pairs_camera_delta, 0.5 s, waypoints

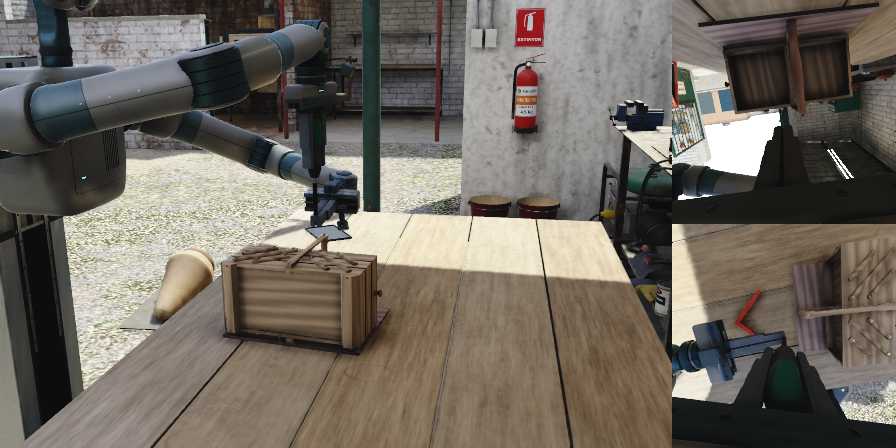R -48 -135 1483, 2 96 26, -55 23 -80, 32. L -42 -9 1527, -24 33 -91, 97 5 -23, 2. Base. Camera 1329, -2 -96 -26

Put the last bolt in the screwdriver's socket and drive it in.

R: position x=+0 y=-6 z=-2 rotation rx=+0.0 ry=+0.0 rz=-0.1 grip=-10 | L: position x=+0 y=-2 z=-1 rotation rx=-0.5 ry=+0.0 rz=+0.1 grip=-1 | base forward=+0 left=+0 turn_left=+0.0
